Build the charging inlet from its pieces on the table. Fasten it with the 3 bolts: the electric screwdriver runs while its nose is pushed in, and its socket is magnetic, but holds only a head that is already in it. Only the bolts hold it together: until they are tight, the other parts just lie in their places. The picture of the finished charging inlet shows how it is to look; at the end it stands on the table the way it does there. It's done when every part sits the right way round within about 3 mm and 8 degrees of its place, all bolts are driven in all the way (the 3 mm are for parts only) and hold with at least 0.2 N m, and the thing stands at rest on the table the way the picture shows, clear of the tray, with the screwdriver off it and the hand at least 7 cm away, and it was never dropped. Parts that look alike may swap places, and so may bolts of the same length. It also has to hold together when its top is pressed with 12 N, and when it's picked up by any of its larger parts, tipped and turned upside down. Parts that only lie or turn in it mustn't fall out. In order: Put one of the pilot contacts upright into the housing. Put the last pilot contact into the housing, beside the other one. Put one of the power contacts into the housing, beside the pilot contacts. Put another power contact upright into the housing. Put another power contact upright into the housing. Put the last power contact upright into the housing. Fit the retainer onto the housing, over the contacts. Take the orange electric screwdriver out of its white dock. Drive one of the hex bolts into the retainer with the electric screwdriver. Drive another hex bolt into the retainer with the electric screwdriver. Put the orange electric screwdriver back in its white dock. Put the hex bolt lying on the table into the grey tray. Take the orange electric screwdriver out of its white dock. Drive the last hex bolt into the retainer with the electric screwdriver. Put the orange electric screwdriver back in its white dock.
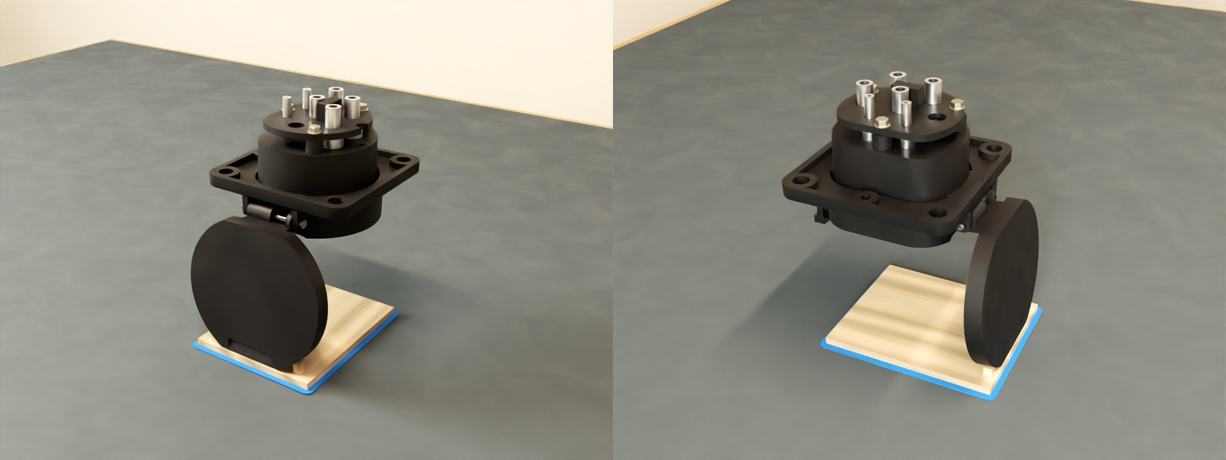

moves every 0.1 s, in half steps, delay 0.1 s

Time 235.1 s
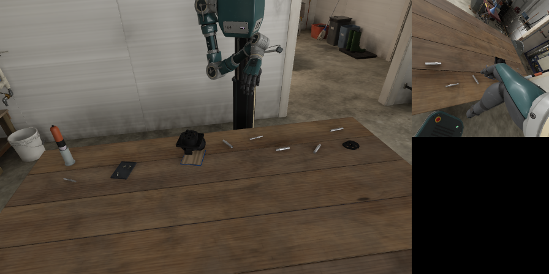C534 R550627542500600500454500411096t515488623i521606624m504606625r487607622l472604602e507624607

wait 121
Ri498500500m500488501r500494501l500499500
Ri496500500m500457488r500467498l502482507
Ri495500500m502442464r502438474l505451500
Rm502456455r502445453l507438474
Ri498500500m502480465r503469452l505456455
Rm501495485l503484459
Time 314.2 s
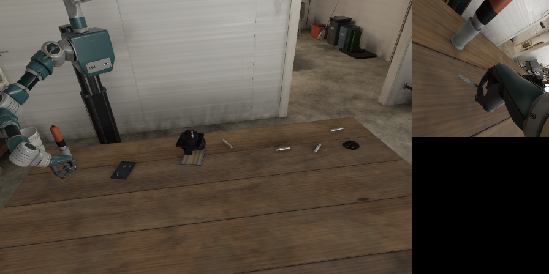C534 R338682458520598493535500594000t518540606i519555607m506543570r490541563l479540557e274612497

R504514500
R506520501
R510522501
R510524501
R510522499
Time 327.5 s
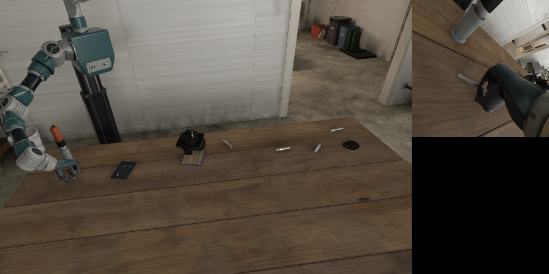C534 R341685457520598493532500595000t518539606i519556607m507544567r490542559l479540554e279614496

R491480507l500500502
R491482507m500500502
R493486505l500500501
R496490504r500500501
Rm500500501
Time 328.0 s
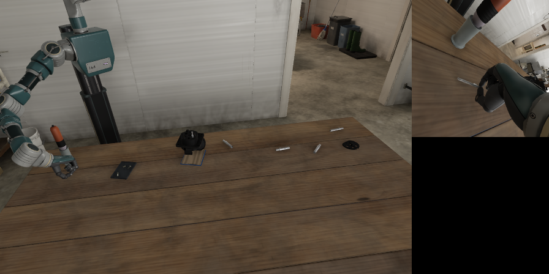C534 R339682458520598493531500595000t517540606i519556608m507543569r490541561l479540556e276612497

hold
Rl500500501
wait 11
Rm500500501
hold
hold
Rt501501500
hold
hold
hold
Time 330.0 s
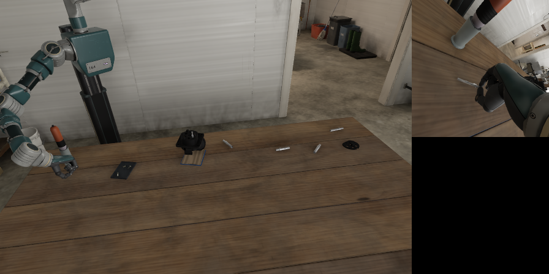C534 R339682458520598493532500595000t518540606i519556608m507543570r490541562l478540557e276612497

hold
R500494502t500503498i500497498m500500499l501500499
R500488502i501496498m500500497r500500498l500500498
R500478502500500498500r500500497
R500468502498500496500m500500497l500501498
R504460504496502496500t500504498m500500497r500501498l501501498
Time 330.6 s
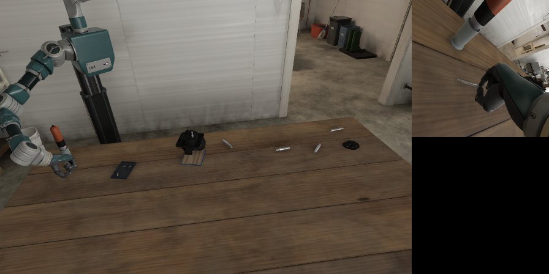C534 R339678458521598494532500595000t518540606i519556607m507543568r490541560l478540555e274611496

R509458507495504493500m500501498r499501498
R521458510491506491500m500501498l500501498
R535462515485510488500
R550468523483514490500
R564470528481518490500
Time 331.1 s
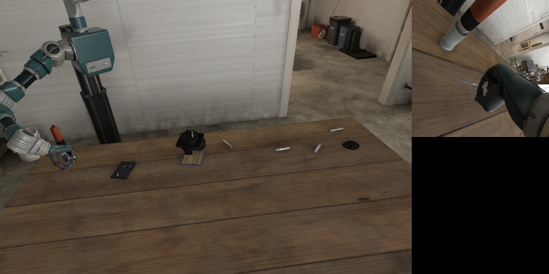C534 R345668460527595483538506593000t518540606i519556608m507544565r490542558l478542552e267607498

R575468532481520490500e490490501
R579464532483520490500
R579462532483520490500
R581464534483520492500
R583462532481518492500
